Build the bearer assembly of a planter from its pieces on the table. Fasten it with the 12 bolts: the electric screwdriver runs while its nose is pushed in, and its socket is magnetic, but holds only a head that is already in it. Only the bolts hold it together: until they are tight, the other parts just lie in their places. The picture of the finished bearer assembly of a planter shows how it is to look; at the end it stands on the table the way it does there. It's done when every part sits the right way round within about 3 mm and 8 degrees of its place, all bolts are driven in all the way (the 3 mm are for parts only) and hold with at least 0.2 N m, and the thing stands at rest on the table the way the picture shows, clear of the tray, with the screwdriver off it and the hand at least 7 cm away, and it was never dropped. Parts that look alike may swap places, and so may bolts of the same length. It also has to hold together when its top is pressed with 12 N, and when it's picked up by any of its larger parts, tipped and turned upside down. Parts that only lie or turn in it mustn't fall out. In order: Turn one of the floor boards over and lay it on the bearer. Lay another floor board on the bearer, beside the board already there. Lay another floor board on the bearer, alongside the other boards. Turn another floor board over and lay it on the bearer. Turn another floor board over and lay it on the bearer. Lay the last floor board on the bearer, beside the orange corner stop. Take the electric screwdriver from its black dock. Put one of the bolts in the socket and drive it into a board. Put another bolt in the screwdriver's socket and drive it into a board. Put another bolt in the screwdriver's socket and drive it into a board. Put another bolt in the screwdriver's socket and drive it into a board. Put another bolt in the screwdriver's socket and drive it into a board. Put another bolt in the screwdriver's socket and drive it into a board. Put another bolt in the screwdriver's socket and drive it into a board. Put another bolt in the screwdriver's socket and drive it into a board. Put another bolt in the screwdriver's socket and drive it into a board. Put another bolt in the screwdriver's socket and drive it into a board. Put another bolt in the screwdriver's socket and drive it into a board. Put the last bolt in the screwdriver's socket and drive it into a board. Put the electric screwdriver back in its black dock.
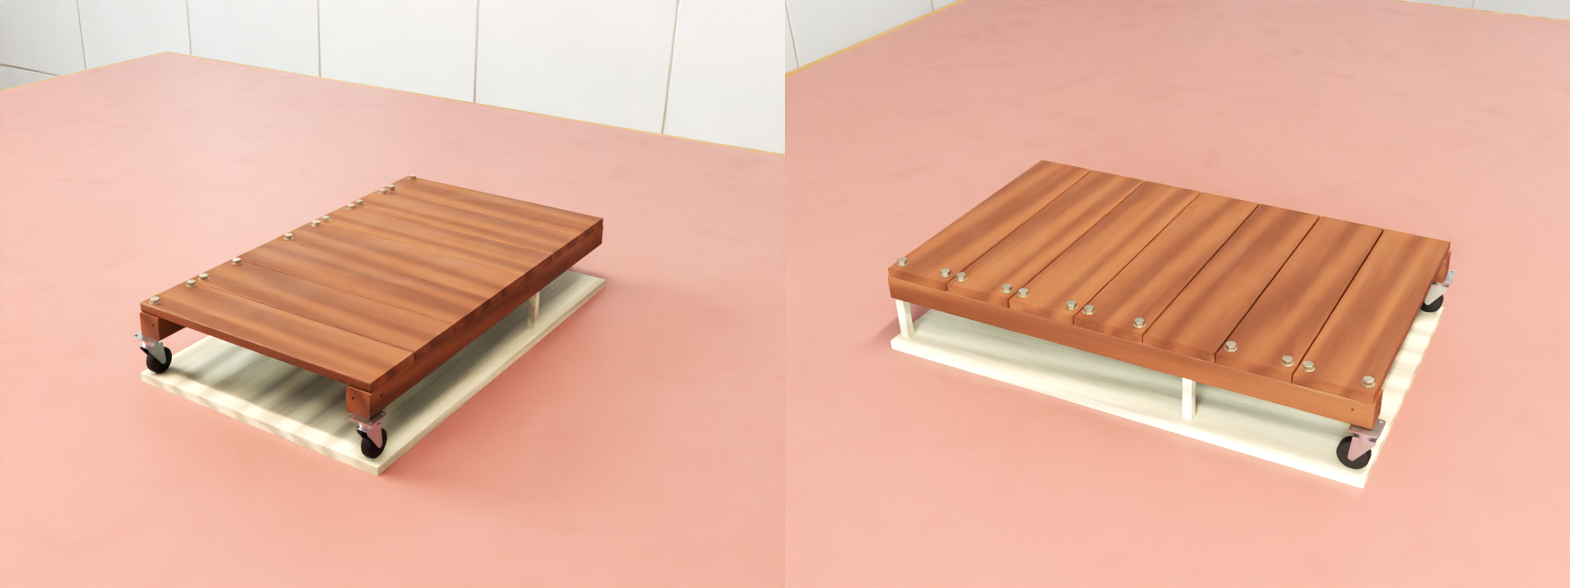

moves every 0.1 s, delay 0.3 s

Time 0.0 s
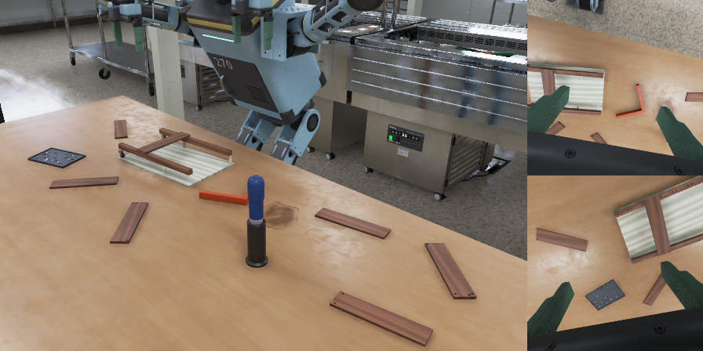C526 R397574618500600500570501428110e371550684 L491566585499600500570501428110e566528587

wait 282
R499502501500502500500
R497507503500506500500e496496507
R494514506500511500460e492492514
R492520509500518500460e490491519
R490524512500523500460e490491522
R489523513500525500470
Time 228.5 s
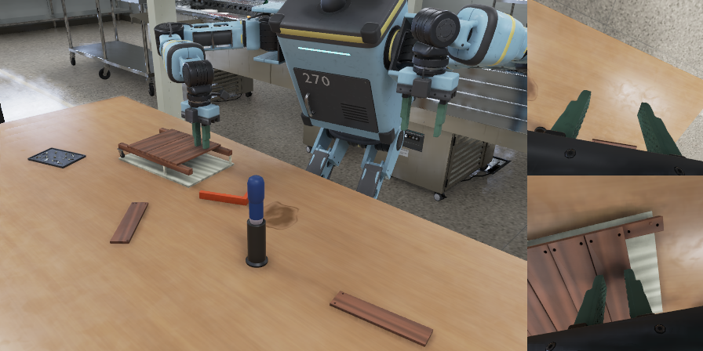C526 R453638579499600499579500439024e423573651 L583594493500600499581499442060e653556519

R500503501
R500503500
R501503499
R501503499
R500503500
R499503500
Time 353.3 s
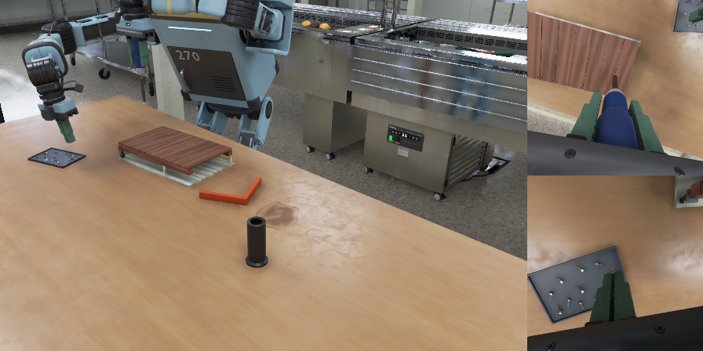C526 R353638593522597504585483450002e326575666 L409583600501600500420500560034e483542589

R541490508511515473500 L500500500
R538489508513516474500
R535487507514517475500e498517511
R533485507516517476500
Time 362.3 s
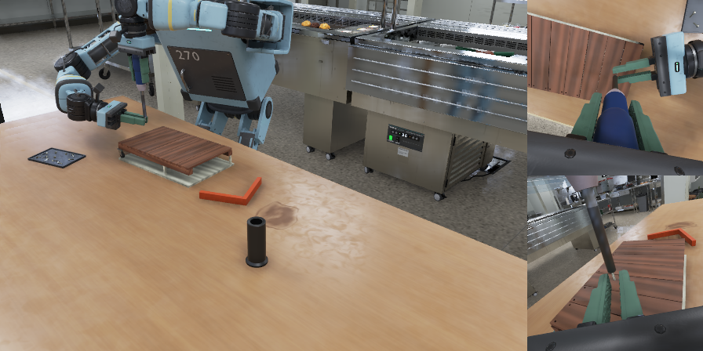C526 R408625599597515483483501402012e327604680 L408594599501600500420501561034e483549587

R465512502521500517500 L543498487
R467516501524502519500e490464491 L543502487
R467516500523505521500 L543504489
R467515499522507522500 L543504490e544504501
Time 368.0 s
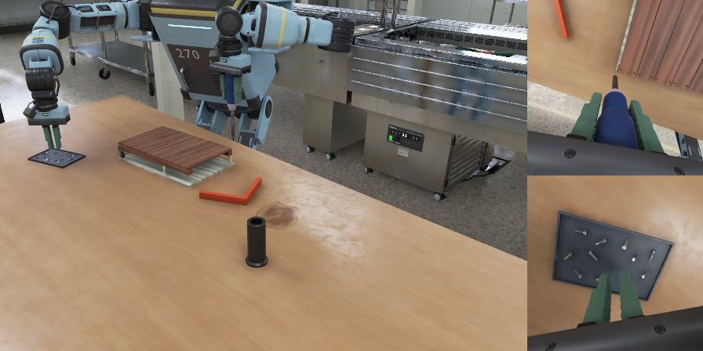C526 R335646598501600500400501494012e325560668 L476603580501600500420500561034e550560597

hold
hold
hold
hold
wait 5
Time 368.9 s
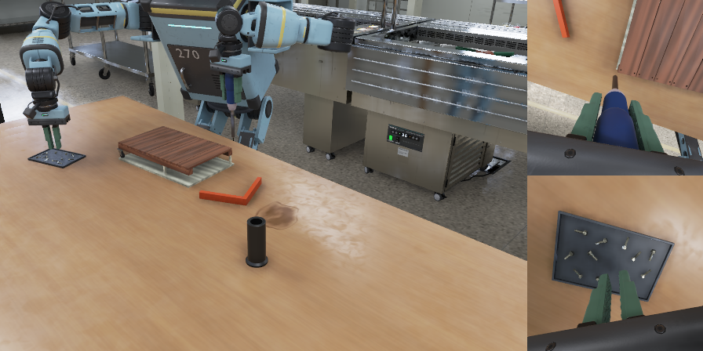C526 R335646598501600500400501494012e325560668 L476603580501600500420500561034e550560597

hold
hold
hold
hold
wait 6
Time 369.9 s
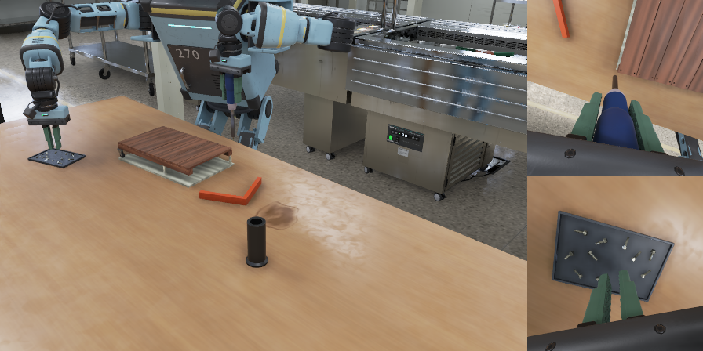C526 R335646598501600500400501494012e325560668 L476603580501600500420500561034e550560597

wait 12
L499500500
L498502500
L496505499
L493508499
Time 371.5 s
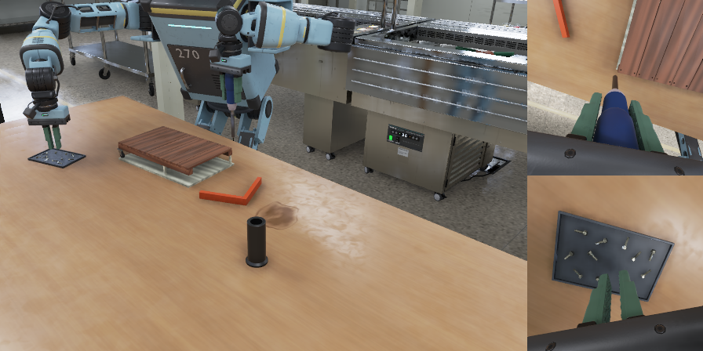C526 R335646598501600500400501494012e325560668 L476603580501600500420500561034e550560597

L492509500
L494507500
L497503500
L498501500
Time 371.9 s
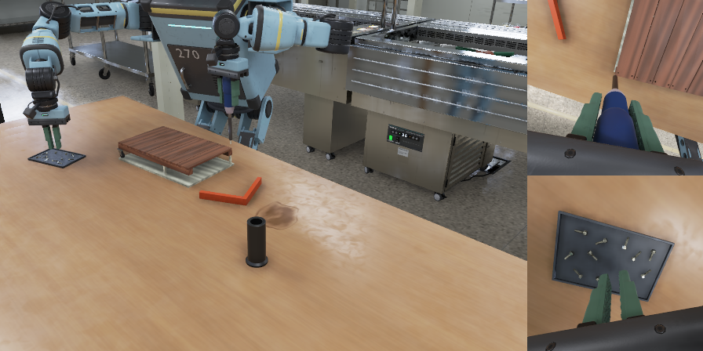C526 R335646598501600500400501494012e325560668 L474606580501600500420500561034e549561596

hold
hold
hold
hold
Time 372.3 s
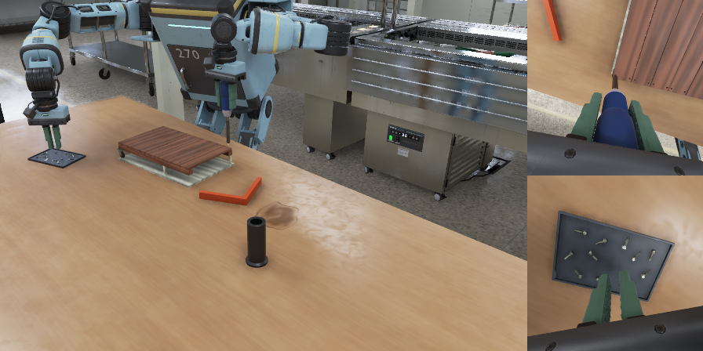C526 R335646598501600500400501494012e325560668 L472608580501600500420500561034e547562595

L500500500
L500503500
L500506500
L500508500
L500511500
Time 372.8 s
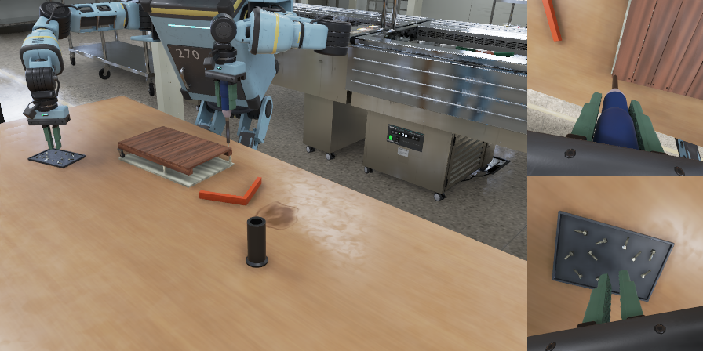C526 R335646598501600500400501494012e325560668 L472608580501600500420500561034e547562595

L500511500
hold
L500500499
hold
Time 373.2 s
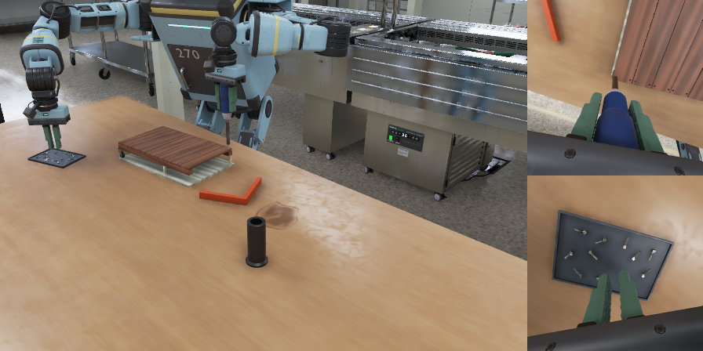C526 R335646598501600500400501494012e325560668 L472610580501600500420501561034e547563595

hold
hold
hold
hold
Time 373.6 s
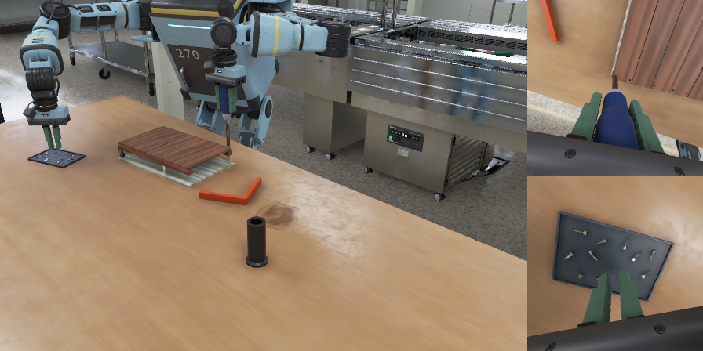C526 R335646598501600500400501494012e325560668 L472610580501600501420500561034e547563595

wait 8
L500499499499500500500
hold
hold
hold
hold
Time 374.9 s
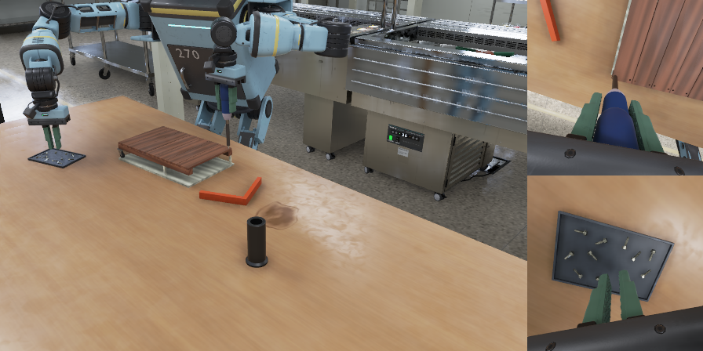C526 R335646598501600500400501494012e325560668 L472610579501600500420500561034e547563595

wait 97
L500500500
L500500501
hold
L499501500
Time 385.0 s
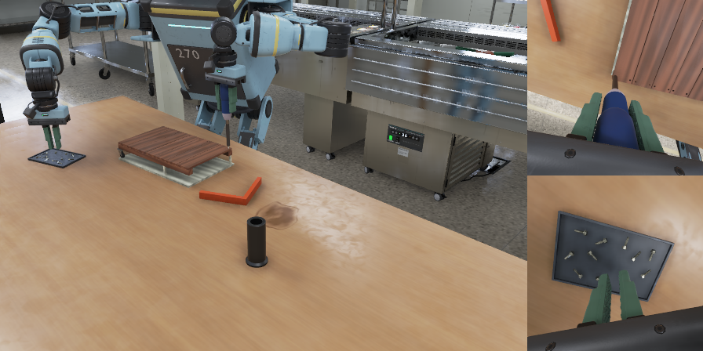C526 R335646598501600500400501494012e325560668 L472610579501600500420500561034e547563595

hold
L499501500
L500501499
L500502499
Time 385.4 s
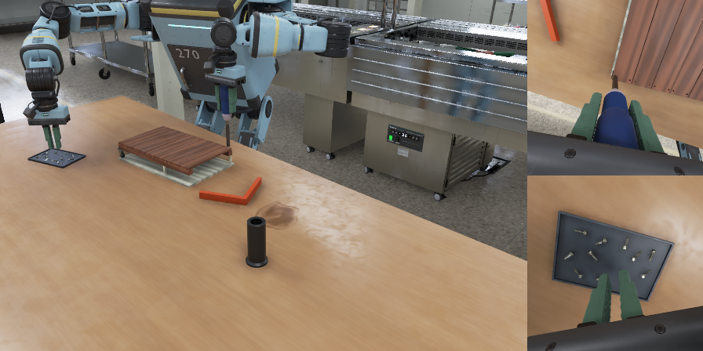C526 R335646598501600500400501494012e325560668 L472611580501600500420501561034e547563595

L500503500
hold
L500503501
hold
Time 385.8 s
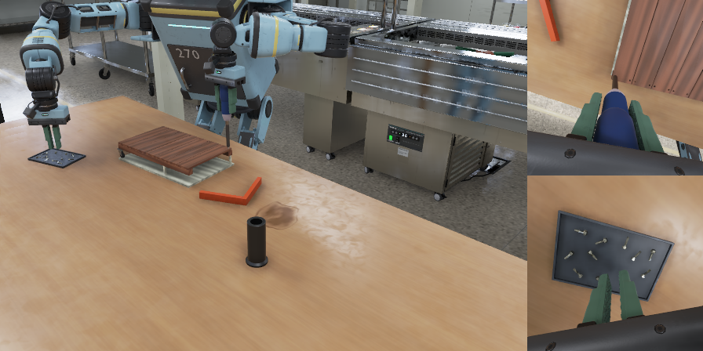C526 R335646598501600500400501494012e325560668 L472611580501600500420501561034e547563595

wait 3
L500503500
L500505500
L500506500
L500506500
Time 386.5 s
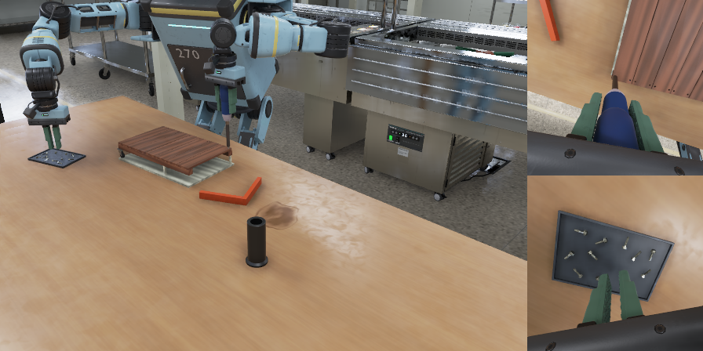C526 R335646598501600500400501494012e325560668 L472611580501600500420501560034e547563595

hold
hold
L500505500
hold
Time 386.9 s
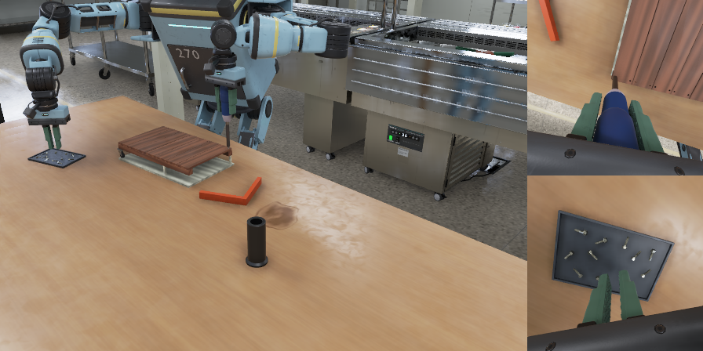C526 R335646598501600500400501494012e325560668 L472612580501600500420501560034e547564595

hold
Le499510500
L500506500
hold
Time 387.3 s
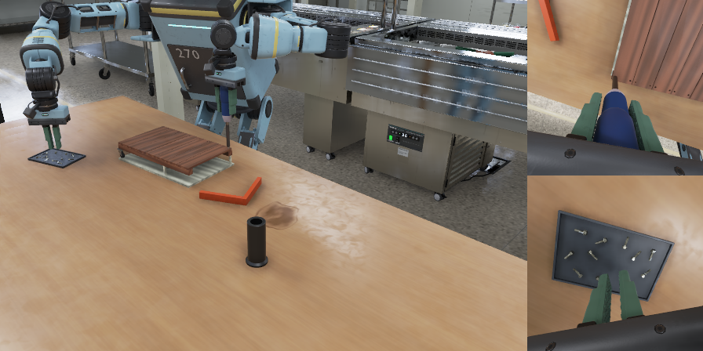C526 R335646598501600500400501494012e325560668 L472612580501600500420501560034e547564595

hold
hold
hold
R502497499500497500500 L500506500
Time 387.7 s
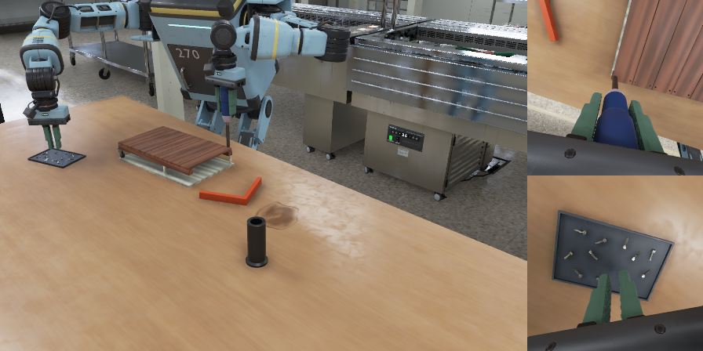C526 R335646598501600500400501494012e325560668 L472612580501600500420501560034e547566595

R505495498500493500500
R507497495500484500500
R508501493500477500500 L500506499
R508503493500476500500
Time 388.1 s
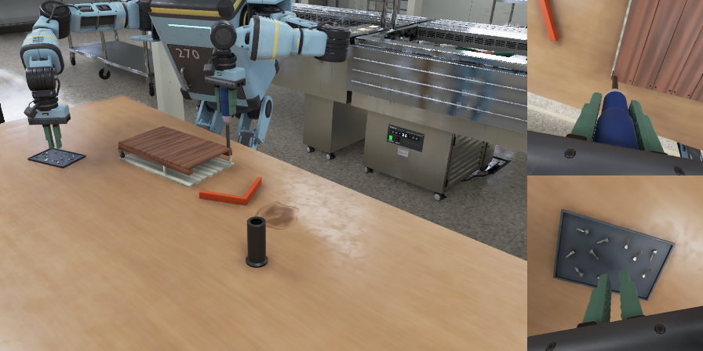C526 R336645598501600500400501491012e325560668 L472612580501600500420501560034e547566595

R506503493500480500500 L499507500
R504503495500486500500
R503502497500491500500 L500506500
R502501498
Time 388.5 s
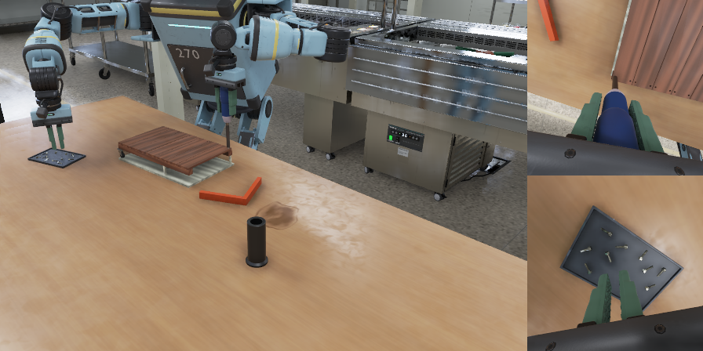C526 R339646596501600500408500460012e326561666 L472613580501600500420501560034e547566595

hold
L500506500
hold
L500507500
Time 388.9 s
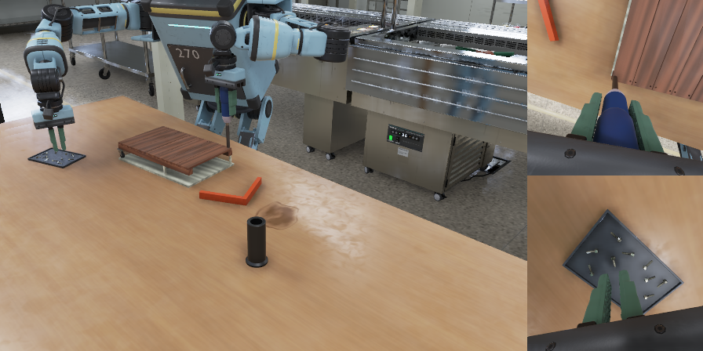C526 R340646594500600500413500450012e327562664 L472613580501600500420501560034e547566595

hold
hold
hold
hold
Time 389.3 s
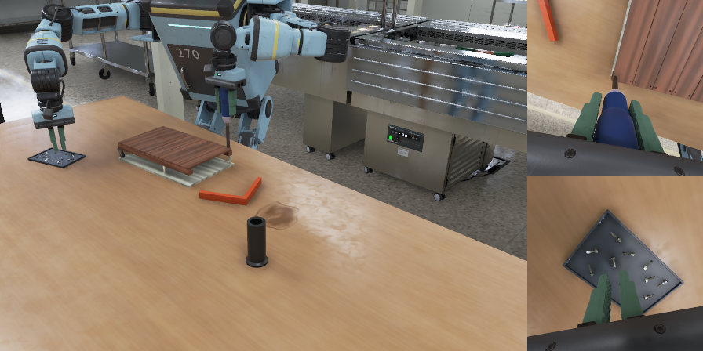C526 R340646594500600500413500450012e327562664 L472613580501600500420501560034e547566595

hold
hold
hold
hold
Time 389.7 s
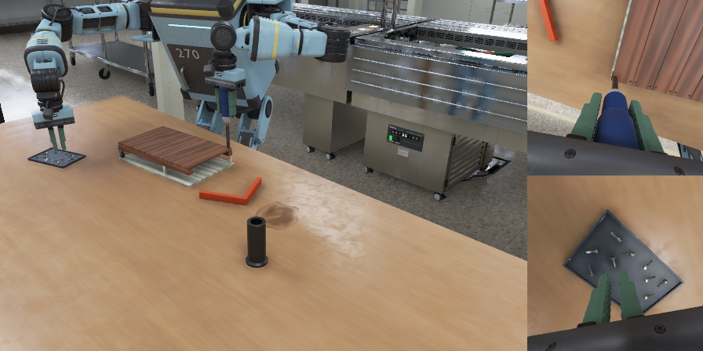C526 R340646594501600500413500450012e327562664 L472613580501600500420501560034e547566595

hold
L500506500
L500507500
hold
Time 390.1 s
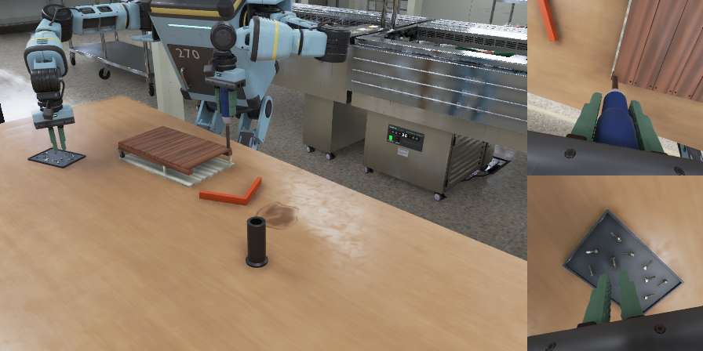C526 R340646594500600500413500450012e327562664 L472613580501600500420501560034e547566595

hold
hold
hold
hold
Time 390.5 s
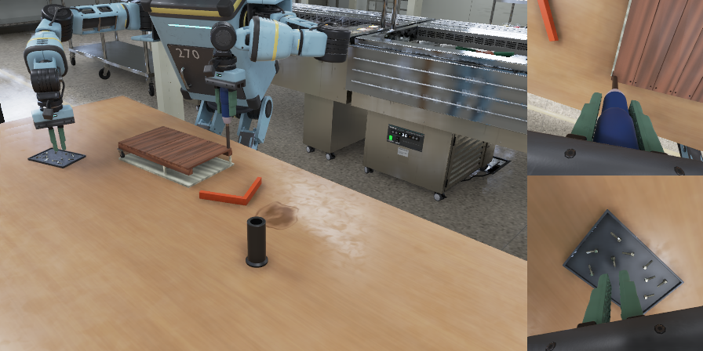C526 R340646595500600500413500450012e327562664 L472613580501600500420501560034e547566595

hold
hold
hold
hold
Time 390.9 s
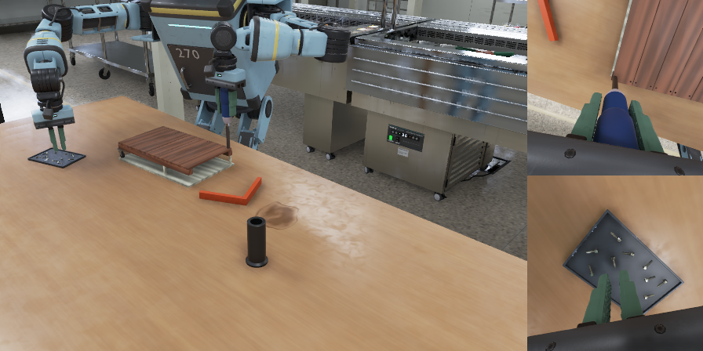C526 R340646595500600500413500450012e327562664 L472613580501600500420501560034e547566595

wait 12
R500501499
R500503499
R501506499
R501509498501501500500
R500510497501502500500
R500508497
R501506498500501500500
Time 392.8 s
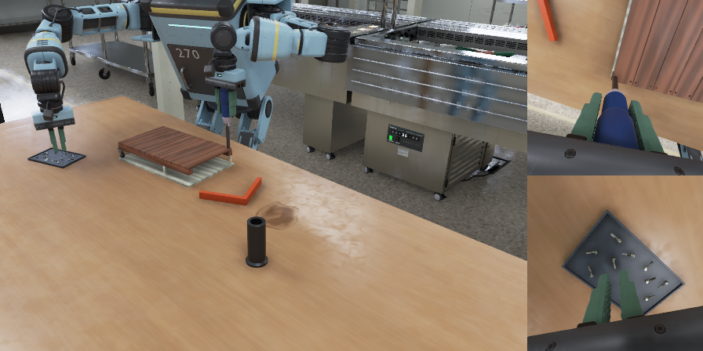C526 R340647594501600500413500450012e328563664 L472613580501600500420501560034e547566595

hold
hold
hold
hold
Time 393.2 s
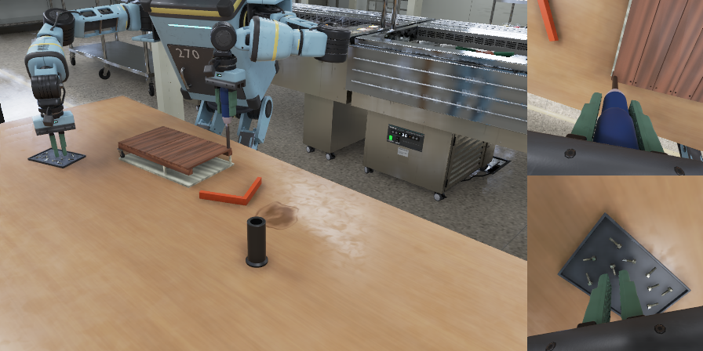C526 R340651594501600501412501452012e329565663 L472613580501600500420501560034e547566595

hold
R500501499
R500503499
R501504499
R501505499
R500505499
R500504499
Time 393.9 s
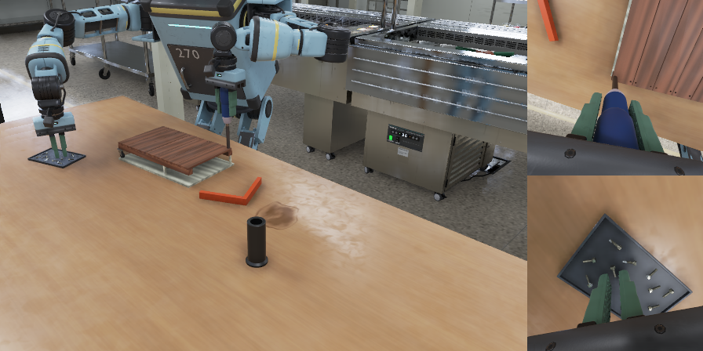C526 R340652593501600501412501452012e329566662 L472613580501600500420501560034e547566595

R501502500
R501503500
R500500499
hold
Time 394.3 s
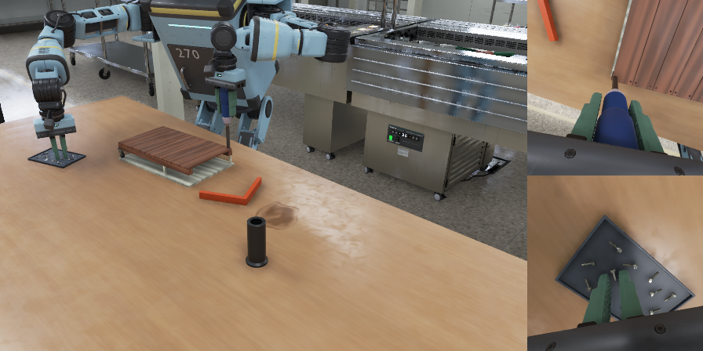C526 R341653593500600501412501452012e330567662 L472613580501600500420501560034e547566595

hold
R500501500
hold
hold
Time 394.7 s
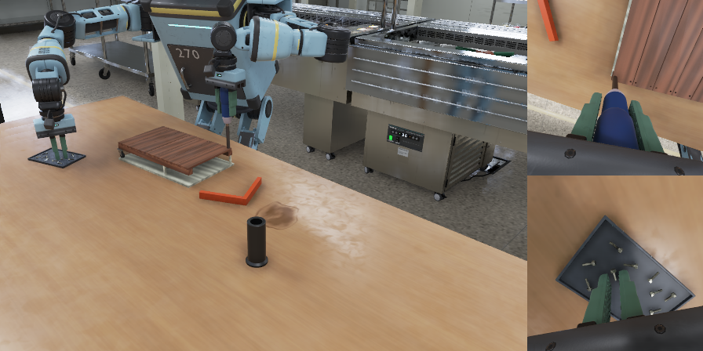C526 R341653593501600501412501452012e330567662 L472613580501600500420501560034e547566595

hold
R500500500500500500496
hold
R500501499500500500497
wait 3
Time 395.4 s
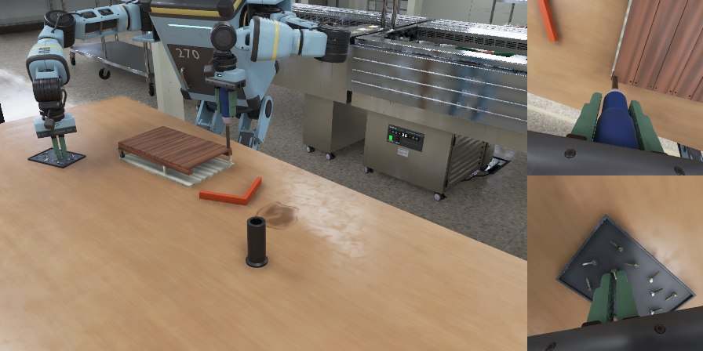C526 R341653593501600501412501452006e329566662 L472613580501600500420501560034e547566595

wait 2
R500499499
R499495499
R499489499
R498483500
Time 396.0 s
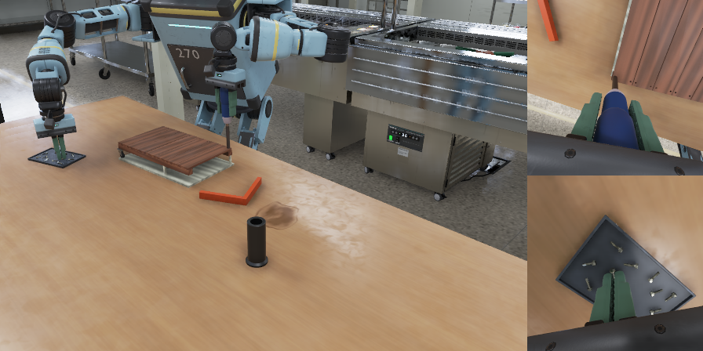C526 R341653593501600501412501452002e329567662 L472613580501600499420501560034e547566595

R498479500
R499479500
R499484500
hold
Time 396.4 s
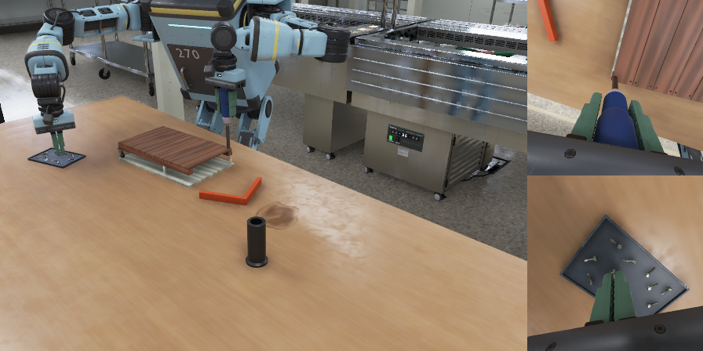C526 R340648593500600500412501452002e329564663 L472613580501600500420501560034e547566595

R500499499
hold
hold
hold
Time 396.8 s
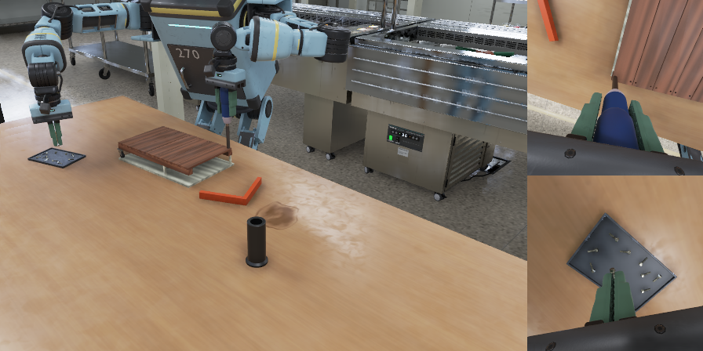C526 R340642594500600501412501452002e327560664 L472613580501600499420501560034e547566595

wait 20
L499505500
L499502500
L500500500
hold
hold
